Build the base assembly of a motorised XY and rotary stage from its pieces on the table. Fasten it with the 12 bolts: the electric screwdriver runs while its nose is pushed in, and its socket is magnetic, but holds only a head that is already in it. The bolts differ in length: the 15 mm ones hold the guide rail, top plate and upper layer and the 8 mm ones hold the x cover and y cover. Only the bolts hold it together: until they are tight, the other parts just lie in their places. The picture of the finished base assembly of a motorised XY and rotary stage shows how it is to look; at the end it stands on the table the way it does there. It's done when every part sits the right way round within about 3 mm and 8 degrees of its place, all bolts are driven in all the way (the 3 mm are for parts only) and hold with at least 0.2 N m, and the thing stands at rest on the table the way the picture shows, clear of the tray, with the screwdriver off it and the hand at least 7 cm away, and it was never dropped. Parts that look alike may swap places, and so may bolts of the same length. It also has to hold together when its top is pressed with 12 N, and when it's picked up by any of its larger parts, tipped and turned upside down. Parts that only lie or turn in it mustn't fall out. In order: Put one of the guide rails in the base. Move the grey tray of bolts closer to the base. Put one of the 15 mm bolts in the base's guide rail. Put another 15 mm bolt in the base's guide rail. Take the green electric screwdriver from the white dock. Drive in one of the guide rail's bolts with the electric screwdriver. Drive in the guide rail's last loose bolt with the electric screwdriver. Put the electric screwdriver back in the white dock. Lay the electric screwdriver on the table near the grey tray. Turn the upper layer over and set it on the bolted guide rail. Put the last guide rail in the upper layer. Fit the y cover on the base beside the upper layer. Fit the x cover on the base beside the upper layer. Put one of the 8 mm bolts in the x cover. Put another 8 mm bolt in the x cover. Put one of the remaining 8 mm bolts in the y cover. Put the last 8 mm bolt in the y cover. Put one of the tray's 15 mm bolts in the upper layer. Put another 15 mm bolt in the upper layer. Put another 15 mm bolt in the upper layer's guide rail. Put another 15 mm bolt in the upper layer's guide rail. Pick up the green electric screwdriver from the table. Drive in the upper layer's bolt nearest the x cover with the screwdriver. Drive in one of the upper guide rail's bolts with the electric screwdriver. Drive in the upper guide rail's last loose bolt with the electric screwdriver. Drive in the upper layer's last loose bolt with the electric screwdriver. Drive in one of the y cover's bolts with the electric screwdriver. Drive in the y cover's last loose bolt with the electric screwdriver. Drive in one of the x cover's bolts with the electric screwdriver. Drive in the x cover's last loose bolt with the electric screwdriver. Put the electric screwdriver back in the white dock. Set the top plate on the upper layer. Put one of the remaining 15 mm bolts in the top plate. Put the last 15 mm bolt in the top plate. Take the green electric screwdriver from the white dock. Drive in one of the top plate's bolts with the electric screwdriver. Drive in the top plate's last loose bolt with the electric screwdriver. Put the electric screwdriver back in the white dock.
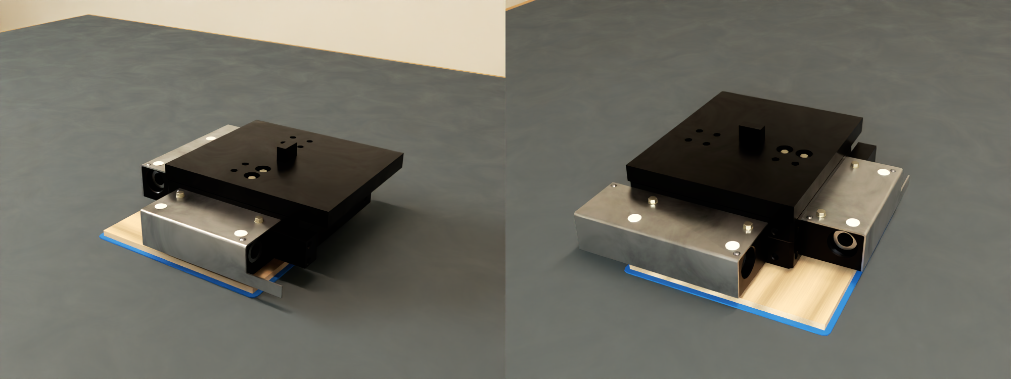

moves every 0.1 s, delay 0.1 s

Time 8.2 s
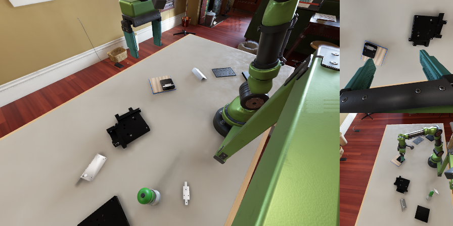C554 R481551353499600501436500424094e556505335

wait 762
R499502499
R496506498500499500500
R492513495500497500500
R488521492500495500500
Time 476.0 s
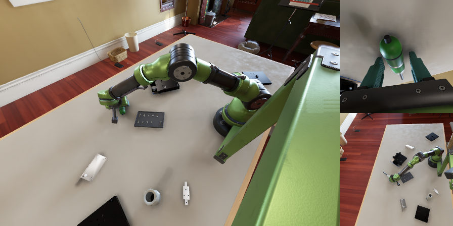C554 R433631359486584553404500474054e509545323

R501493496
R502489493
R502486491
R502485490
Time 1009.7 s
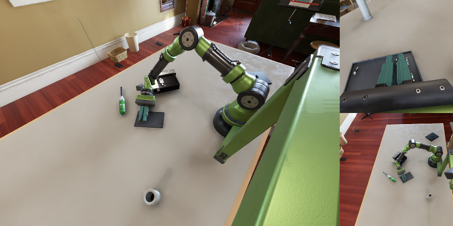C554 R466630332488538408401499513010e521548371

hold
hold
hold
hold
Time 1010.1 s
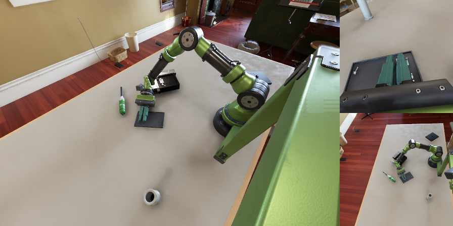C554 R466630332489538408401499512006e521548371

hold
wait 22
R500498500
R501495501501500500500
R502489505503500499500
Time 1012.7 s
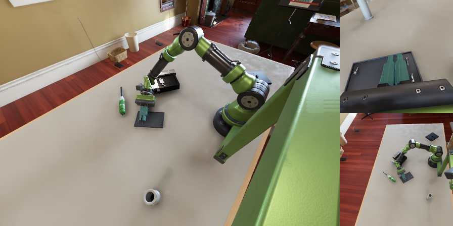C554 R466629332489538408401499512005e521548371

R504484511505501499500
R507481518509500498500
R510480524513500498500
R513483528515500497500
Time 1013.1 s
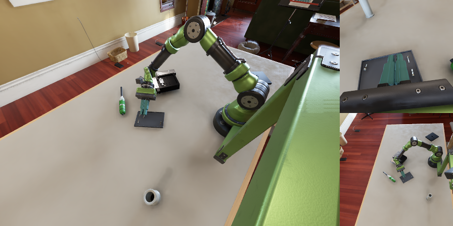C554 R468622338489548413401500513005e524540369

R514487532516500497500
R514491534517500497500
R514493535518500497500
R515494534518500497500
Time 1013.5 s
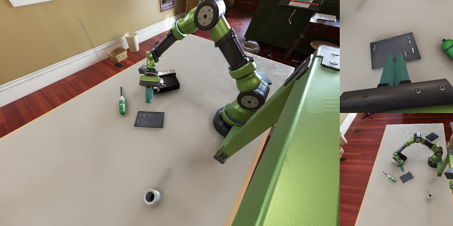C554 R475616354491572431401501514005e532527363

R515494534518500497500
R515495535518500497500
R515495536517500497500
R515495536517501497500
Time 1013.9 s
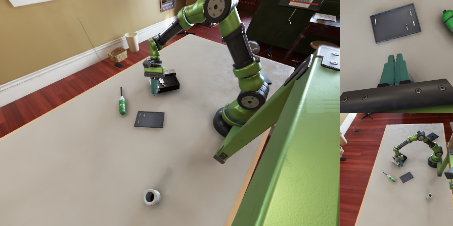C554 R481614368494586450401501514005e536522359

R514496536518501497500
R515496535518500497500
R515496535518500497500
R515497535518501497500
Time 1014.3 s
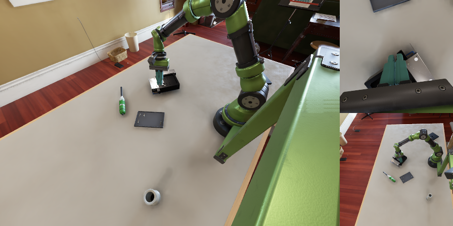C554 R488612384497597475401501516005e539517355

R515499536518501497500
R515500536518500498500
R515502535517500498500
R513506533516501498500
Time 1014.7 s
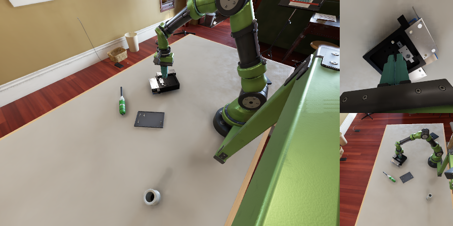C554 R494611400500600502401500517005e541515352

R512511530515501498500
R510513524512500498500
R507514516509500499500
R504512509
